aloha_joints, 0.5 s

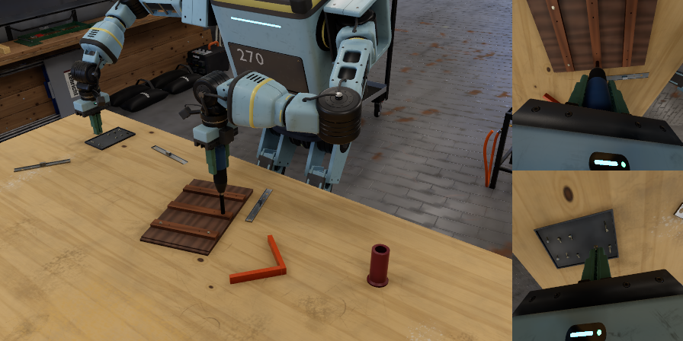R joints 28 90 -45 97 -93 55 -83, 312 -574 44, -1 2 -100, 100 1 -1, 2. L joints 90 28 -83 112 75 -95 -8, 404 83 164, 0 0 -100, -100 0 0, 35. Torso joints 468. Base. Camera 1262 930 836, -66 -56 -50, -63 78 -3
[1.575, 0.491, -1.441, 1.953, 1.304, -1.654, -0.135, 0.32, 0.486, 1.579, -0.791, 1.697, -1.629, 0.955, -1.444, 0.02, 0.468, 0.000, 0.000, 0.000]

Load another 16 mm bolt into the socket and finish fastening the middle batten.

[1.569, 0.495, -1.444, 1.954, 1.293, -1.643, -0.136, 0.00, 0.527, 1.481, -0.745, 1.852, -1.657, 1.079, -1.319, 0.00, 0.468, 0.000, 0.000, 0.000]
